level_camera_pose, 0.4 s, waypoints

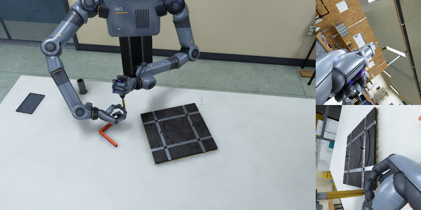R -170 996 913, 77 -6 64, 55 57 -61, 0, tips 17 39 107, 24 50 109, 6 44 68, -13 42 60. L -226 811 917, -96 -26 -2, -8 22 97, 0, tips 69 -94 79, 25 -47 84, 6 -35 72, -13 -37 72. Base. Camera 1087, 0 73 69, 100 0 0
R458749478577494564555557439000t500500500i500500500m500500500r500500500 L444703479404474498492522597000t500500500i500500500m500500500r500500500 B500500500

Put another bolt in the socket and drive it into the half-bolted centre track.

Rt501503498i500497497 Lt498499500i500501498m500498496r500499497
